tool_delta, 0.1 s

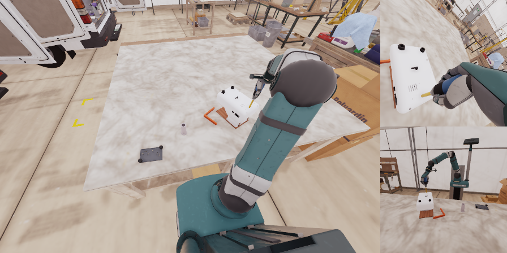R 399 491 610, 2 100 -9, 36 7 93, 28, tips 17 26 124, 23 69 125, 6 68 124. Base. Camera 801, 0 80 60, 100 0 0

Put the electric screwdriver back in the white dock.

R501500505501500500485t501528490i499487497m500488496 B500500500
